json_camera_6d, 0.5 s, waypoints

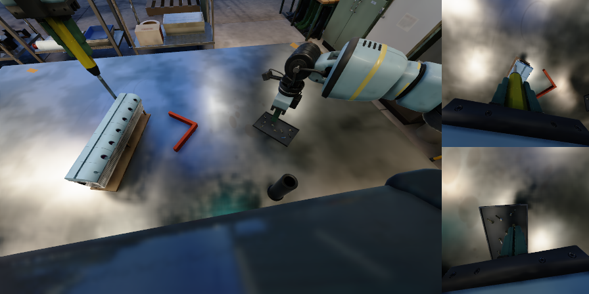R 207 -112 560, -2 52 85, 52 -72 46, 2. L -366 -251 380, 2 52 85, 99 -15 7, 30. Base. Camera 1207, 0 -52 -85
{"right": {"position": [0.207, -0.112, 0.560], "rotation": [-0.853, -0.454, 0.256, 0.521, -0.722, 0.456], "gripper": 0.002}, "left": {"position": [-0.366, -0.251, 0.380], "rotation": [-0.166, -0.841, 0.516, 0.986, -0.150, 0.073], "gripper": 0.030}, "base": [0.000, 0.000, 0.000]}

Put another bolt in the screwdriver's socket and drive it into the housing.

{"right": {"position": [0.112, -0.113, 0.520], "rotation": [-0.874, -0.480, -0.070, 0.334, -0.701, 0.630], "gripper": 0.002}, "left": {"position": [-0.367, -0.249, 0.387], "rotation": [-0.165, -0.840, 0.517, 0.986, -0.146, 0.077], "gripper": 0.000}, "base": [0.000, 0.000, 0.000]}
